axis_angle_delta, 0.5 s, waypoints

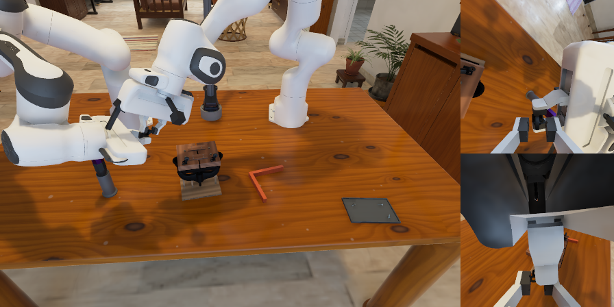R 515 -182 247, -54 77 -33, 82 57 0, 15. L 508 -162 269, 37 -40 -84, 50 -68 54, 20. Camera 1118 3 669, -78 6 -63, 7 100 1

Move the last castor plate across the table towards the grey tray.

right position: 0.0 0.0 0.0; gripper: 1.2
left position: 0.0 0.0 0.0; gripper: 0.6
